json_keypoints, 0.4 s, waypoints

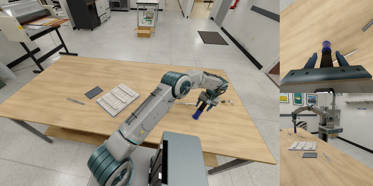R -416 -470 137, 1 0 -100, 93 -37 1, 62. Base. Head -80 47. Camera -63 71 786, 12 -67 -73, -98 -17 0
{"arm": {"points": [-417.1, -470.1, 257.5, -454.6, -454.8, 137.2, -378.0, -485.7, 137.8]}, "base": [0.0, 0.0, 0.000], "head": [-1.395, 0.816]}

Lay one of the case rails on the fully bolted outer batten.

{"arm": {"points": [-411.1, -469.7, 343.6, -448.8, -455.1, 223.4, -371.9, -485.0, 223.9]}, "base": [0.1, 0.0, 0.000]}
